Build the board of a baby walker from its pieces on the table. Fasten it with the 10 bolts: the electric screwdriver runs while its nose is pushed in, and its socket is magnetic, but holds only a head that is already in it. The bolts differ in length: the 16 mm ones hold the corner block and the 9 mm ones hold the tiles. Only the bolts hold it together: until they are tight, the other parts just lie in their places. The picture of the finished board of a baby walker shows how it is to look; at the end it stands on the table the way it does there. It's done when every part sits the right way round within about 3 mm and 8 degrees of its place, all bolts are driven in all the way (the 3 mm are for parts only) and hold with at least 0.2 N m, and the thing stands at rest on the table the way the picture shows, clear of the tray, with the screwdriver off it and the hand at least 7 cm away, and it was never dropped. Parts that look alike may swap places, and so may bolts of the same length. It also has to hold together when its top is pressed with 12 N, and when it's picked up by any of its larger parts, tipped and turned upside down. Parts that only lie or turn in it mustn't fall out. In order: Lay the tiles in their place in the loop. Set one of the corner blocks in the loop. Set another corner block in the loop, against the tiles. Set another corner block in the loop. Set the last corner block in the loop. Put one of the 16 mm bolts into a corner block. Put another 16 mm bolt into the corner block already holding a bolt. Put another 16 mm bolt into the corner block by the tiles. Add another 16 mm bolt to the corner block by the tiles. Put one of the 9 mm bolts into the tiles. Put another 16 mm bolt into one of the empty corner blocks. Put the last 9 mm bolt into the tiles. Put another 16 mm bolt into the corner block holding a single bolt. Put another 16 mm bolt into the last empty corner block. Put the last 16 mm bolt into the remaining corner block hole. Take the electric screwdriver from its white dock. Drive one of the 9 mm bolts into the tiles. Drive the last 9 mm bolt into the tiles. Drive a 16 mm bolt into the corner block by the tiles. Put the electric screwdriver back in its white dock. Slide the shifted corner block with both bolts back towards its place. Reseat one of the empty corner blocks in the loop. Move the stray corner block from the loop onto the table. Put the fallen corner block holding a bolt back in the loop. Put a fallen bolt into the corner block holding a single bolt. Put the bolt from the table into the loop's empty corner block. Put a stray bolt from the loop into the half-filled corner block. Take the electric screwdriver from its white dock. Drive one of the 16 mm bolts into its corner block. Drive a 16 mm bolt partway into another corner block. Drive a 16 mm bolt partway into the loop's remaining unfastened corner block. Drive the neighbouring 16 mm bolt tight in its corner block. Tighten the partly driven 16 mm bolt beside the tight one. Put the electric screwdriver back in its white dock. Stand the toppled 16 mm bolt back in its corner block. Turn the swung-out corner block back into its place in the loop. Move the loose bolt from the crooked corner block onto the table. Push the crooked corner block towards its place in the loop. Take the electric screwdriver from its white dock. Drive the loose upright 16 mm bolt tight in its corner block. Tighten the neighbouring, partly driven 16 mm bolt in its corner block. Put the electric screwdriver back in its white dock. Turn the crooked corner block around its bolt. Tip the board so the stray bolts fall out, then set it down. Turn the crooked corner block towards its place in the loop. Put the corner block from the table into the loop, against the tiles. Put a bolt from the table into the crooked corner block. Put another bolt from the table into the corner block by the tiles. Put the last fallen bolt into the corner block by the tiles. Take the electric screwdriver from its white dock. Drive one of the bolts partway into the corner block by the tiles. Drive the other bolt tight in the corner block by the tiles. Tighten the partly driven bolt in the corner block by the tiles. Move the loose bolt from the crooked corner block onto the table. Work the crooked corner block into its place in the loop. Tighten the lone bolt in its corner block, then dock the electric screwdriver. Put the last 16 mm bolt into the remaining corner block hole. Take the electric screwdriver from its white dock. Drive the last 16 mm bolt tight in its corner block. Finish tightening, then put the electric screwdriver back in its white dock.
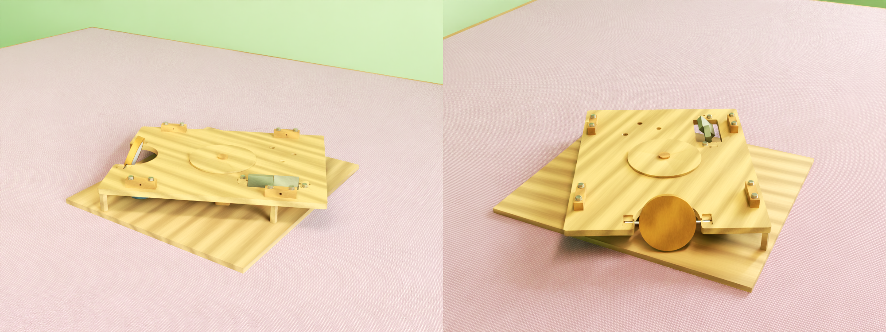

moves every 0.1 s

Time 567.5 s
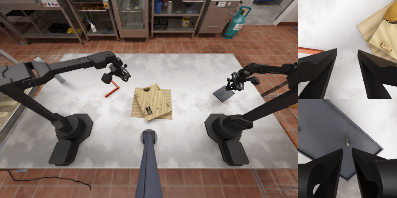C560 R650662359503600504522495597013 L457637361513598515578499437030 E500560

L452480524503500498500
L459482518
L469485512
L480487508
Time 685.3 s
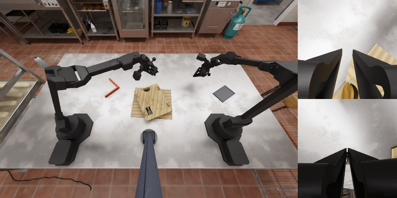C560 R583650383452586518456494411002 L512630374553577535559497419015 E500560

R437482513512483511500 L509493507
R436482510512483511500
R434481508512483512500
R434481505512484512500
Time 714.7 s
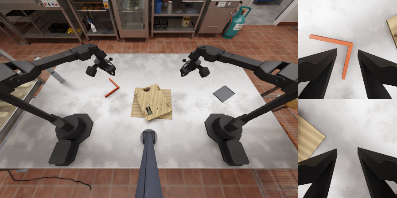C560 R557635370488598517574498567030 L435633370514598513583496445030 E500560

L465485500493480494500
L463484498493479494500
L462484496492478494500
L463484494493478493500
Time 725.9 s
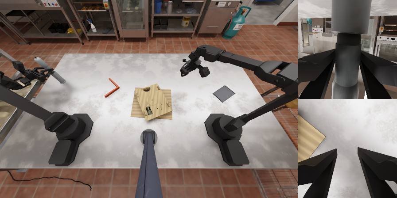C560 R557634370488598517574498567030 L318634386538520590408502539029 E500560

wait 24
R496493500502498502500 L498483503503500503500
R494495498502497503500 L498469504504500503500
R488497494501493504500 L499453503505500504500
R482500489501490505500 L499438502
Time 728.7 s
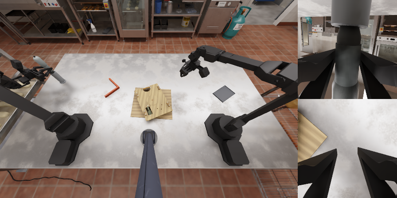C560 R555635369485598516571499570030 L318631386538520590408503538029 E500560

R476499484502486507500 L500424500
R471499481502483509470 L500418500505500505500
R468498478503481511500 L504415501
R467497476503481512500 L509416504505502505500
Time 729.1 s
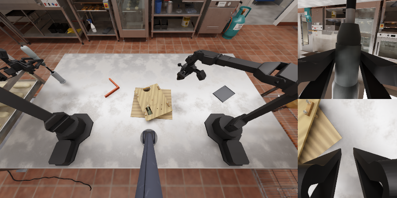C560 R547638363475596513556504583013 L318612386538519591408503538029 E500560

R467497475504481512500 L522435512505506504500
R467497474504481512500 L537460523504511503500
R467497473505481512500 L551479529504514502500
R468497473506482512500 L559486531504516502500
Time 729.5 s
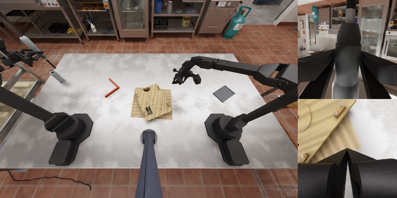C560 R537640354463593508535506593000 L328603393547519586412502547029 E500560

R469497472506482512500 L562489529504516502500
R471498472507482512500 L562489527504516501500
R473498471507483512500 L562491524503516501500
R474498471508483513500 L563491522503516500500
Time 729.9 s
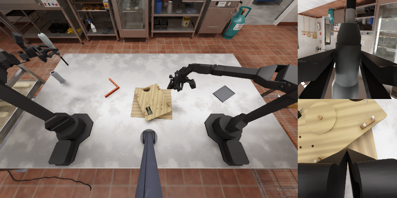C560 R528643345452588504514503599000 L348604401562519576422502563029 E500560

R475503471508484512500 L565493518503515500500
R477510472508485511500 L566495514503515500500
R482518477507489508500 L567495511503515499500
R488526484504493505500 L566496508502515499500
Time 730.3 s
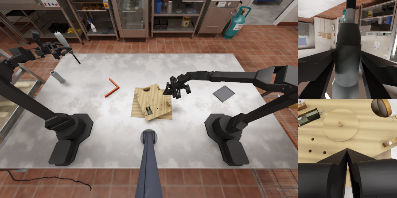C560 R521648337443582502496494600000 L370605405574519564434501575029 E500560

R495529491502497502500 L566495506502515499500
R498524497 L566494503502515499500
R500518499 L567494500502515499500
R499512500 L566493497502515499500
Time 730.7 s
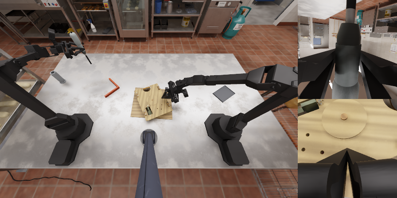C560 R521656335442582502494493600000 L391606406584519550448502586029 E500560

R500509500500501500500 L566494495503515499500
R500506499 L566495493503515499500
R501504499 L566494490503515499500
R501504498500500499500 L565493486502515499500
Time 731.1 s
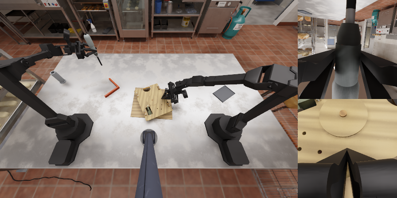C560 R521658335442582502495494600000 L412608403592519535464503593029 E500560

R502505497 L564492483503515499500
R503507497499499498500 L563491480503515499500
L562491478503515499500
L562491476502514499500
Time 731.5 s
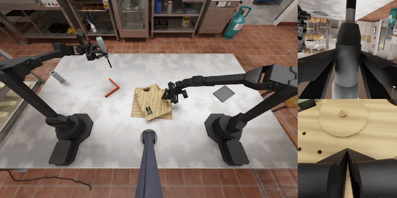C560 R521658335442582502495494600000 L432608396597519518481503598029 E500560

L560492474502514498500
L558493472502515498500
L556494469502515498500
L555494466503515498500
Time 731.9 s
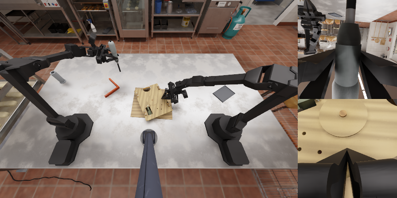C560 R521658335442582502495494600000 L450610386598519502497503600029 E500560

L555492462503515498500
L554491458503515498500
L553492455502515498500
L551494453502515497500
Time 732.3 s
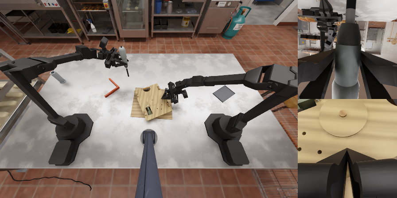C560 R521658335442582502495494600000 L468610372597519485515502599029 E500560

L548495451501515497500
L545497449501514498500
L542497448500514498500
L540497447501514498500
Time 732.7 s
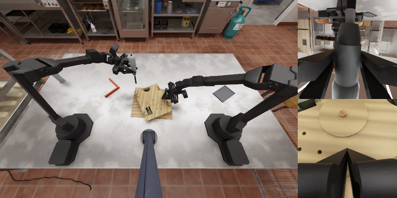C560 R521658335442582502495494600000 L482612356593519469531502595029 E500560

L538496445500514497500
L536496443500514497500
L534496442500515498500
L533495441500515498500
